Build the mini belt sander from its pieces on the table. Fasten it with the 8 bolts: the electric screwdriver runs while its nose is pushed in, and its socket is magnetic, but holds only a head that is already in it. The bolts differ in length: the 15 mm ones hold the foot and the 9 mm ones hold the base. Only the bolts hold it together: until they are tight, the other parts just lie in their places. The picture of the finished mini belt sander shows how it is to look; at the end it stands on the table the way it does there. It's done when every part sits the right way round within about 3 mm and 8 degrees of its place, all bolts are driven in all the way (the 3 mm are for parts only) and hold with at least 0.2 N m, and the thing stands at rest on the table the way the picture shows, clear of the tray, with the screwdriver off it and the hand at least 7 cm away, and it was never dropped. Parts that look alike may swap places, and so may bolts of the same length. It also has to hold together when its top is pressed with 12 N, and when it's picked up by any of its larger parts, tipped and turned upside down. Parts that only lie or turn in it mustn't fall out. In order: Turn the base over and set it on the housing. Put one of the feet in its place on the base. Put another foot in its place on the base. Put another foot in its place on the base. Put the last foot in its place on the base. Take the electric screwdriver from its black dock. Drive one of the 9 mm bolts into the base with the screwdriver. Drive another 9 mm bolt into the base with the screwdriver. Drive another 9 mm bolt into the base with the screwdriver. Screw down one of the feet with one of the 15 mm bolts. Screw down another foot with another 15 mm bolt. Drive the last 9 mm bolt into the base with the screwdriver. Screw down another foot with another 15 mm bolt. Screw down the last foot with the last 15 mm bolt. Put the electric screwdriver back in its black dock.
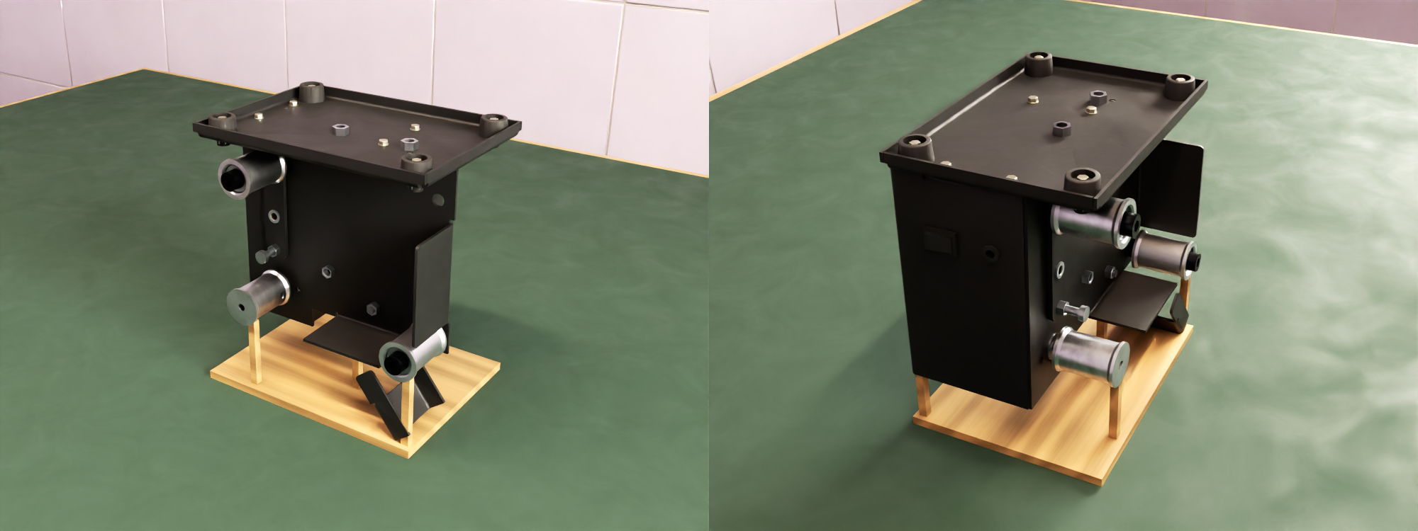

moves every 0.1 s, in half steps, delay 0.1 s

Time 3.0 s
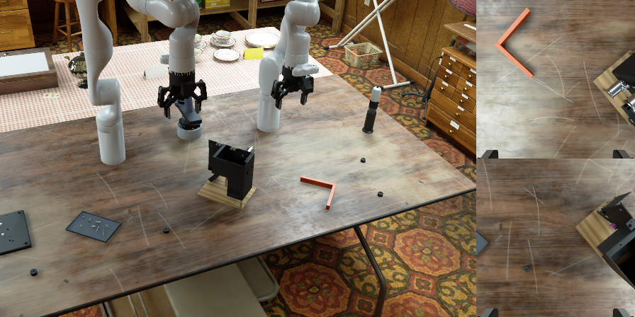C536 R465709593500600501592499540085e398627634 L551721635499600500409499459086e571629712

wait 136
R497502498500502500500 L498500499500498500500
R490506494500504500500 L495500497500496500500
R476514489500508500500 L486502492501492503500
R464520482500512500500 L481504489501486503500
R449528476500516500500 L473506487501480505500
R437536469500520500485 L466504483501476505500
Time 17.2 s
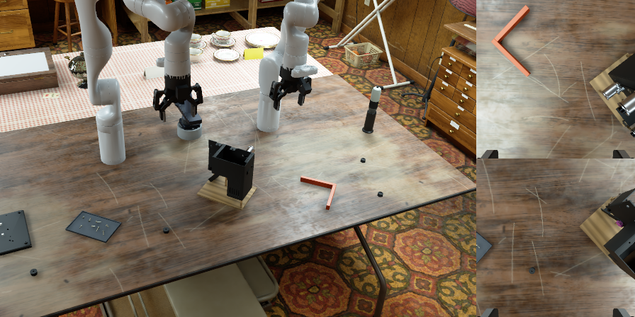C536 R459713590500600501594499534085e395626637 L548722634497600500412498452086e571630708

R423544465500526500500 L459506479502472508500
R411548463500530500500 L454508476502466508500
R406548463498530499500 L450512474504464509500
R403550463500530500500 L449508473504464509500
R404550466500530500500 L450508474504464509500
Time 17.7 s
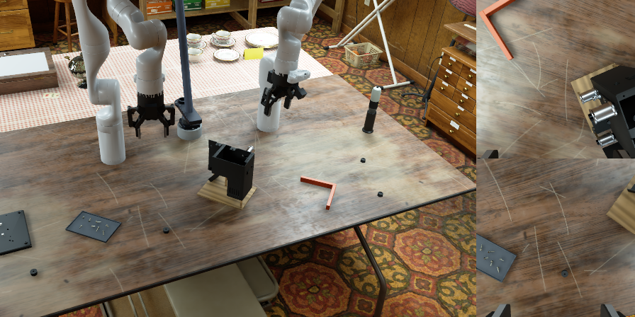C536 R438725580501600501600499510071e391625642 L536724627490599502430494429086e570632699

R404550466500530500500 L451510472504464509500
R405550464498530499500 L451510472505464507500
R406552463498530499500 L454508472505464507500
R407552465499530502500 L452506471504464509500
R408550471499530502500 L454506472506464510500
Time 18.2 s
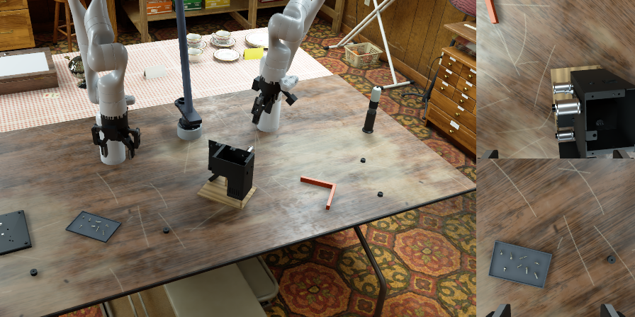C536 R413738571501600501598499483070e387626638 L524726620482598502457494410086e568634690

R406548474500532500500 L457508475507468508500
R404546475500532500500 L460506477507470508500
R403548477499530502500 L465506480506474506500
R404550475499530502500 L473504482504480505500
R402552474500530500500 L479502488502486504500
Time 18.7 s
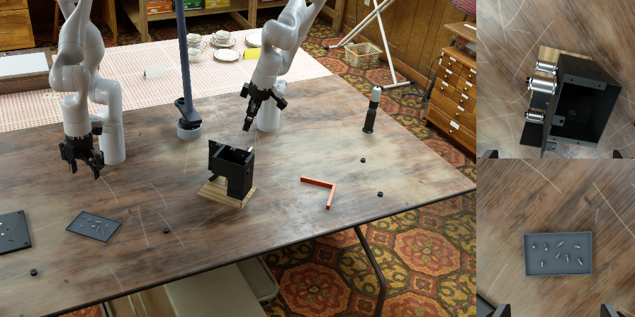C536 R388751564501600501590500456070e381629630 L514728614476597502484498401086e565637683

R401552476498530499500 L489502491501490503500
R402550479497530501500 L493502496501494503500
R401548483499530502500
R403548484499530502500
R400550485500532500500
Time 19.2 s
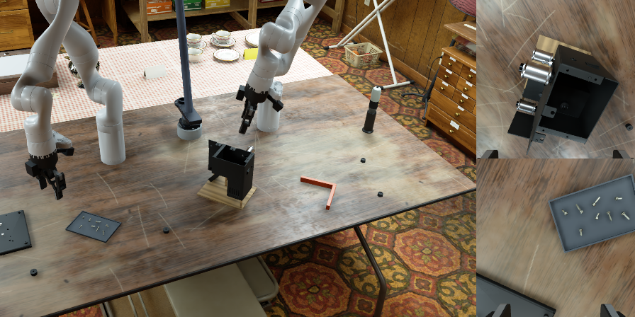C536 R362764559501600500575499434070e371635619 L512729613473596502490499400086e565637682

R401552483500530500500
R399552488499530502500
R406550490499528502500
R411546491499528502500
R427540491499522502500
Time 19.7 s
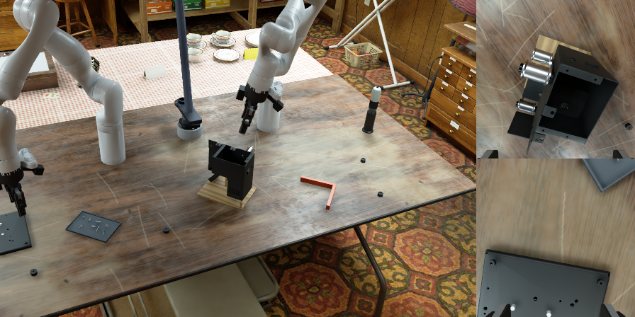C536 R337777555501600500554500416070e357644608 L512729613473596502490499400086e565637682

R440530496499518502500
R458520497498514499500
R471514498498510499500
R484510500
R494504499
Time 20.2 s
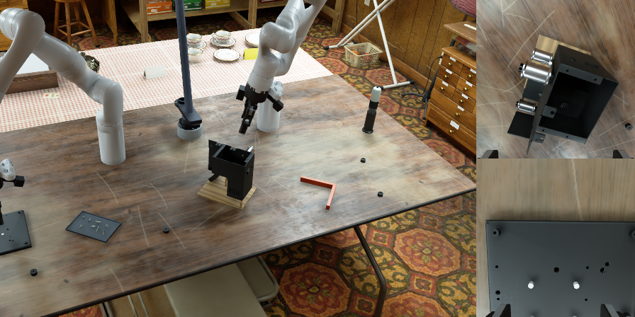C536 R324784554502600500542499409070e351649605 L512729613473596502490499400086e565637682

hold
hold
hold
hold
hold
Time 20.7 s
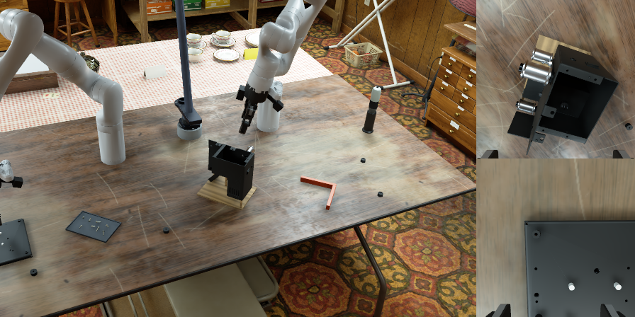C536 R324784554501600499542499409070e351649606 L512729613473596502490499401086e565637682

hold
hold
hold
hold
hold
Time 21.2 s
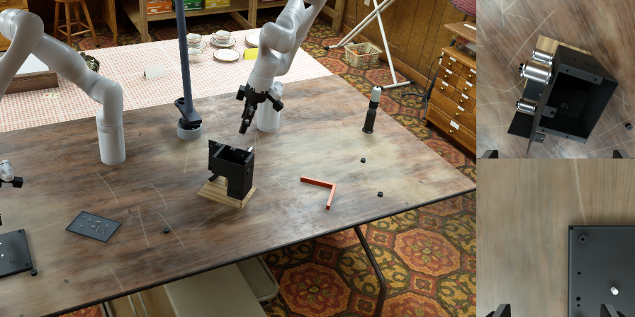C536 R324784554501600499542499409070e351649606 L512729613473596502490499401086e565637682

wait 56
R500498500
R500494500
R500490496
R503490486
R509492475
R516496461
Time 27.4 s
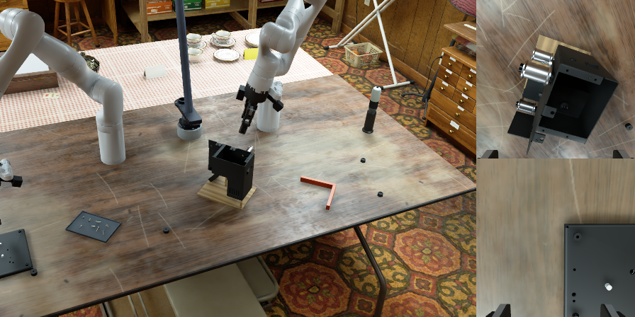C536 R325782552501600499542499409070e352649605 L512729613473596502490499400086e565637682

R520500449
R524504438
R525506436
R524510442
R519510455
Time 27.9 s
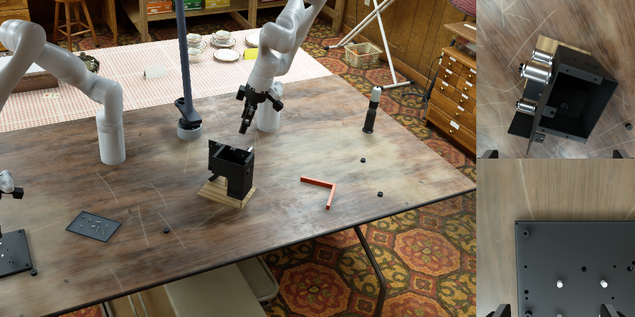C536 R330783537501600500542499409070e354655596 L512729613473596502490499401086e565637682

R513510468
R508506482
R503502490
hold
hold
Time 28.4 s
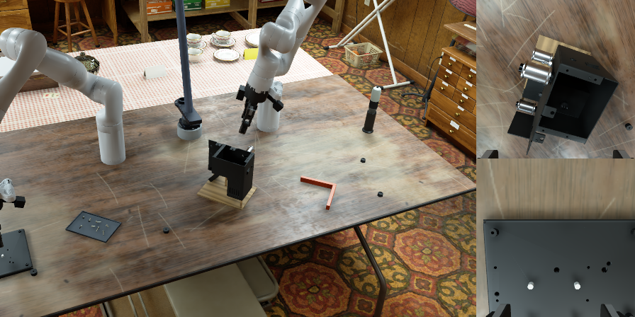C536 R332784532501600499542499409070e355657592 L512729613473596502490499400086e565637682

hold
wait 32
R500502500
R500508500
R499518502
R501532503
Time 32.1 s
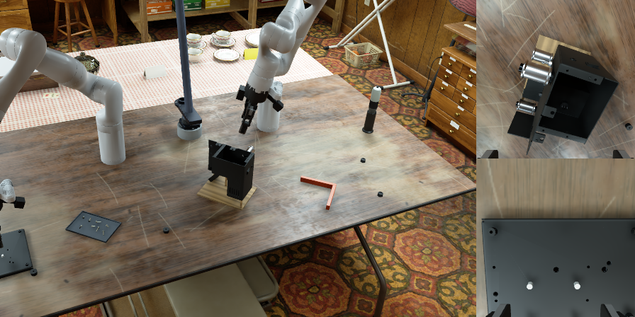C536 R332786532501600499542499409070e355658592 L512729613473596502490499401086e565637682

R501540503e502518480
R500542500
R498534499
R498526499
R500516500
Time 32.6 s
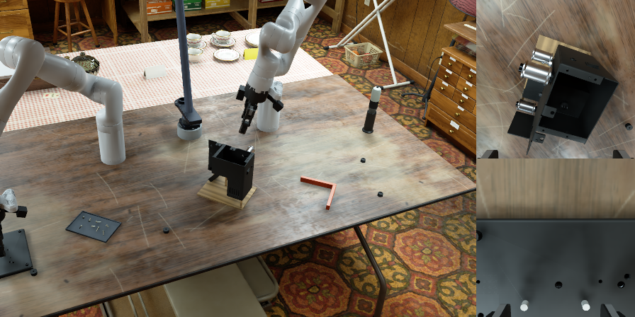C536 R332795533501600500542499409071e354663588 L512729613473596502490499400086e565637682

R500510500
hold
R499504502
hold
R500500500
hold
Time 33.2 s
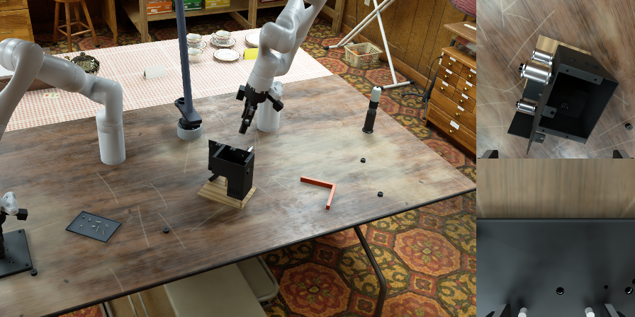C536 R332797533501600499542499409070e354663588 L512729613473596502490499400086e565637682

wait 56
R500500500500500500460
R500500500500500500460
R500500500500500500460
R500502500500500500490
R500502500500500500490
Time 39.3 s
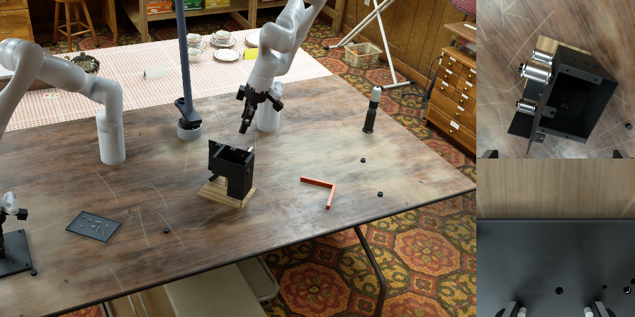C536 R332797533501600499542499409057e354663588 L512729613473596502490499400086e565637682

R500498500500500500490 L500498500500498500500
R500496500 L500498500500496504500
R502488501 L502494501500490509500
R502480501 L503494502500484512500
R508468502501500498500 L501490505500478516500
R516460509503500495500 L504488505499472522500
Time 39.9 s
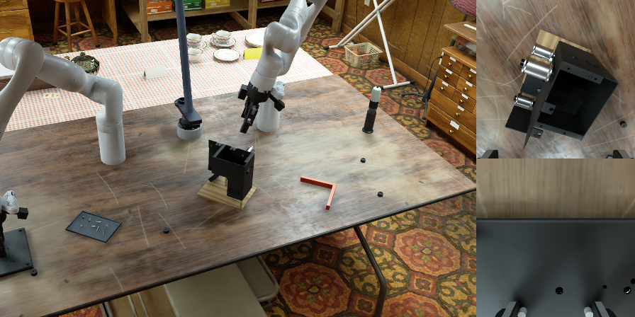C536 R332795533501600500542499409057e354661589 L512728613467595499499499400086e567636686

R531456515502500492500 L506484506499468527500
R544456520504500489500 L506484506501466531460
R561458530506500485500 L506484506504464534460
R570458535508500482500 L508484507505464535460
R577456539509502480500 L506482506504466537460
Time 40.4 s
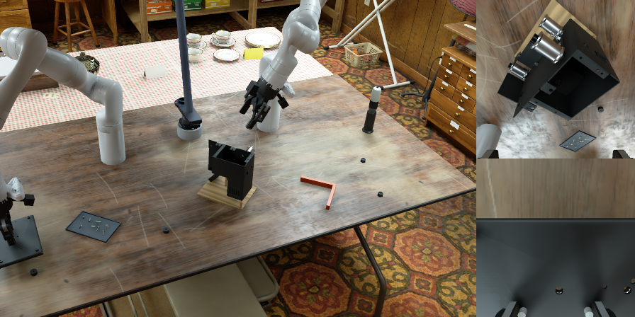C536 R344785539510599504542499409057e356655595 L514724615447584487529503404068e574633699

R582458538510500478500 L506484506506466538467
R587458538511500476500 L508486507509468540500
R584458539511500476500 L507484508511470541500
R585460541511500476500 L508484507511472541500
R585462541511500476500 L506484506513474542500
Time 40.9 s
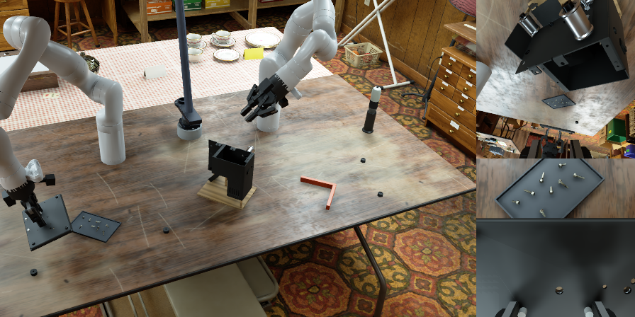C536 R365774549529595513541499409057e357650601 L516720617427564474551524417024e583634708

R586462542511500476500 L506484506515476543500
R587460541509500475500 L508484507515478543500
R588460543509500475500 L506484506515482543500
R586460542510500478500e511486513 L508484507516484544500
R588458543510500478500 L507484508518486545500
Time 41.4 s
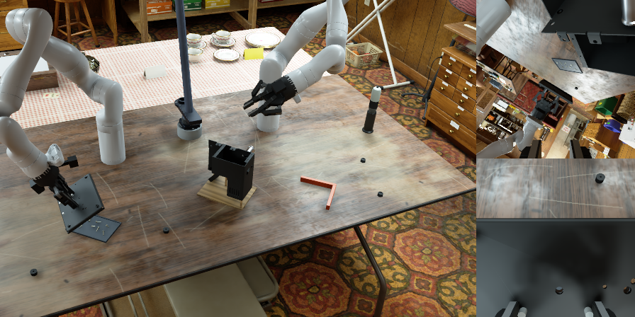C536 R388764560548586520541499409057e359646605 L517716619414538465551554433024e599642710

R592456545511500476500 L508484507517488547500e582562498
R586456542511502476500 L506484506516490544500
R585458541511500476500 L502486504518492540500
R583458540511500476500 L496488502515494534500
R583458540511500476500 L494490499513494526500
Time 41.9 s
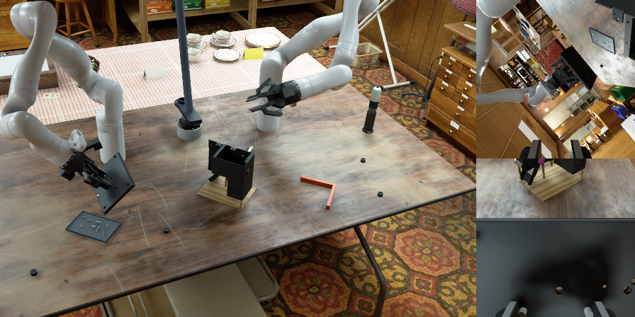C536 R411754571563572528541500409057e361643608 L518713620409510460532580448024e616657708

R583458540509500475500 L489492499510496519500
R583456540509500475500 L489494496506498513500
R583456540511500476500 L490498497503500506500
R583458540510500478500 L491498495501500503500
R583460540510500478500 L493500496
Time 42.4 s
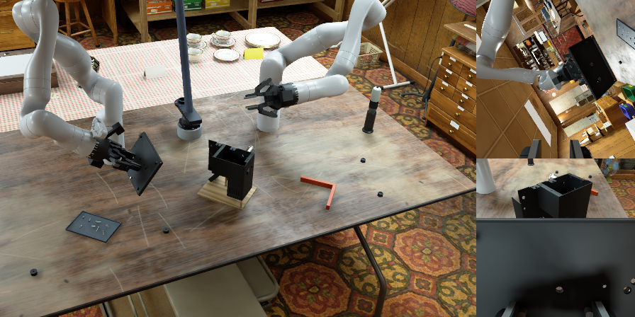C536 R433743582576556534541500409057e362642609 L515711620409501458522586454024e620661705

R581458539511502476500 L497500498
R584458539511502476500
R585458541509500475500e511504485
R584458543509500475500
R582458542511500476500
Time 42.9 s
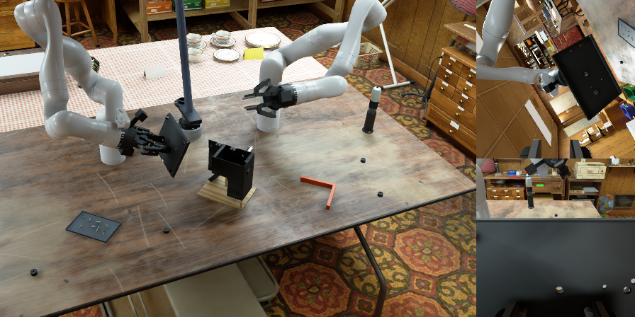C536 R455732592585536538540500409057e365642607 L515711619409500458522586454024e620662705

R583458540511500476500
R583458540511500476500
R583460540510502478500
R584462539510500478500
R580464537509500480500
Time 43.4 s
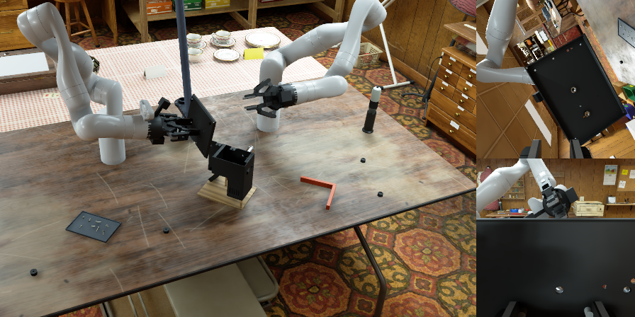C536 R477722603590516540540501408057e368646600 L515711619409501458522586454024e620662705

R575468534508500482500
R566474533507500483500
R558480528505502487500
R546486524504502493500
R536492518502500497500
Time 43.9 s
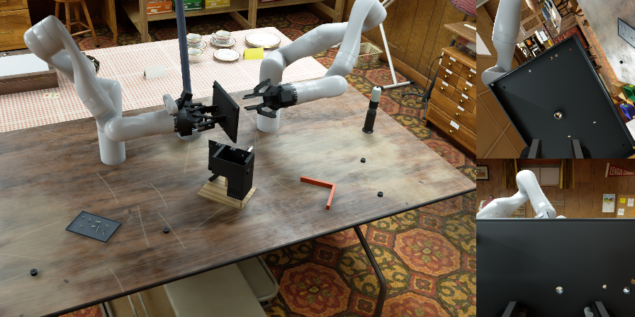C536 R495715611592501540540501408057e375652591 L515711619409501458522586454024e620661705

R525498509
R515498506
R508498502
hold
R500500500
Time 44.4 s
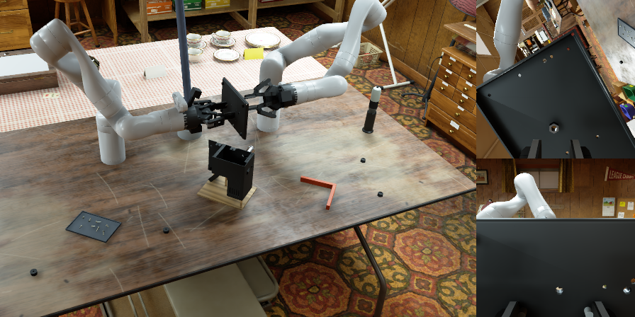C536 R500715613591500540540501409057e378652590 L515711619409501458522586454024e620661705

hold
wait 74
L495500497
L489500496
L477500492
L472500489501498503500
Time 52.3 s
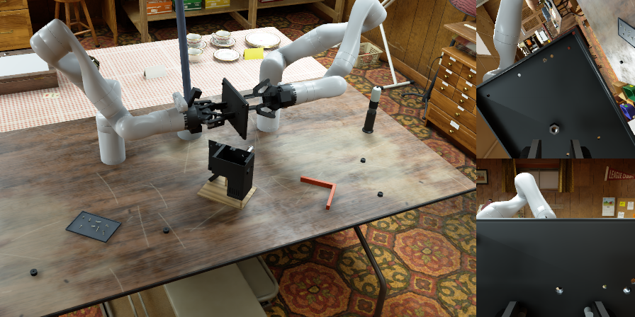C536 R500715613591500540540501409057e378652590 L513711619409500458522586454024e619662703

L470500488
L474500490
L477498492
R500498500501500498500 L482498495
L489500496
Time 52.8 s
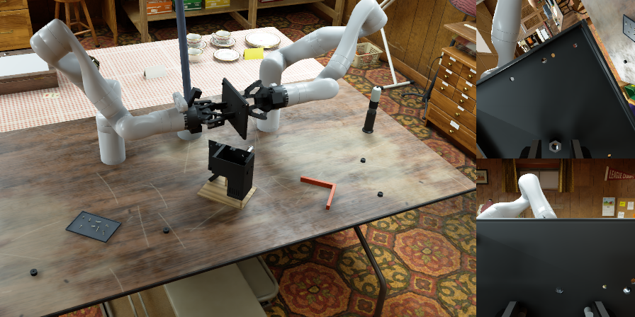C536 R500715613591500540540501409057e378653589 L506711616409499458521587455024e619664697

L493500496
hold
hold
L500500500
L500500500500500500476
hold
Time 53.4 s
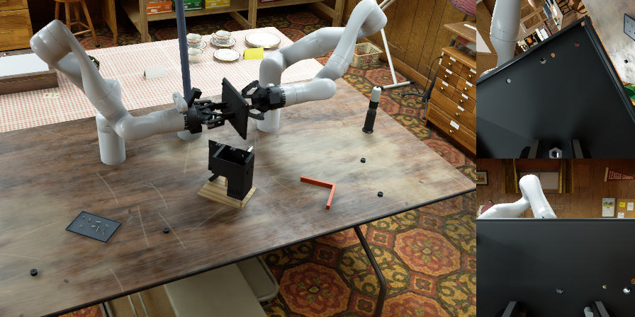C536 R500715613591499540540502409057e378653589 L505711615410500457521587455024e619664696

hold
hold
hold
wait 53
R500500500498500499515
hold
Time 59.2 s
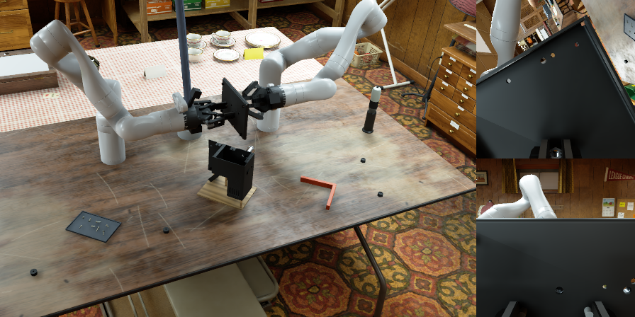C536 R500715613591499540540501409057e377653589 L505711615409500457521587454010e619664696

R500500500500500500500 L500498500
hold
hold
hold
hold
R495500497
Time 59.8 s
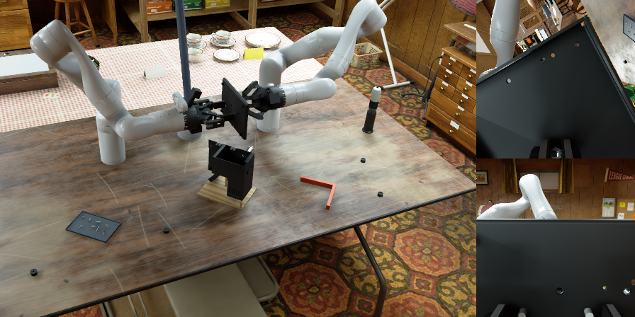C536 R500715613591499540540501409073e377653589 L505711615410500457521587455010e618663696

R488500493
R477502487
R467500486
R455500481
R447502477499500502500 L500498500497500501500
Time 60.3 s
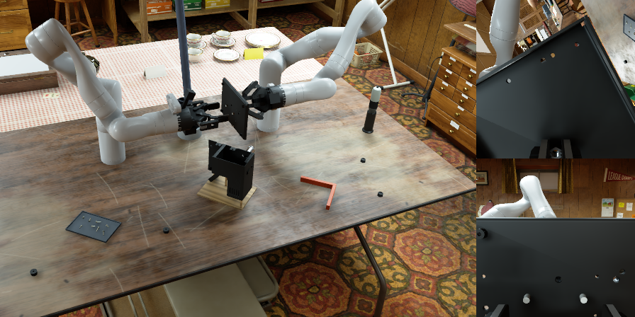C536 R493715610592499540540501408073e373652591 L505711615410500457521587455010e618663696

R441504471497500505500 L498500499497500498500
R437506469494498510500 L497502501496500495500
R442510469493498517500 L499504502491502488500
R446512469491500520462 L499506502487502483500
R453512473488500525500 L501508498483502477500
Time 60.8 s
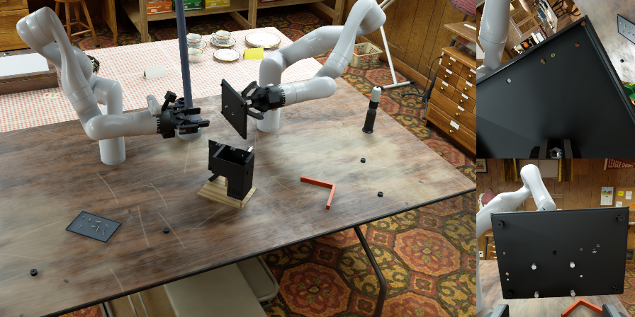C536 R477717603591511540540501408073e366645602 L505712615409504458527582449010e616661697

R459514475488498530500 L498512499480504470500
R465514476486498533500 L498514499477506464500
R465516473485498535500 L497514501474508460500
R464516477484498537500 L499514502473508459500
R464516477484500537500 L500514500475510458500
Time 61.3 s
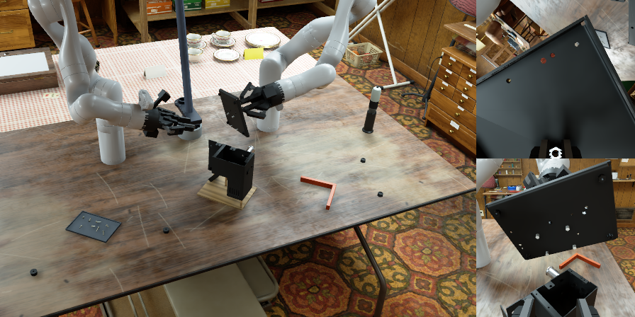C536 R467721596583541537540501408035e373635618 L505716615412525460547557432010e604648702

R464516477482500536500 L500514500475512458500
R462516474482500536500 L501514498475514458500
R463516476484498537500 L501516498477516459500
R463516476484500537500 L498516499477518459500
R464518475484500537500 L497516501478520462500
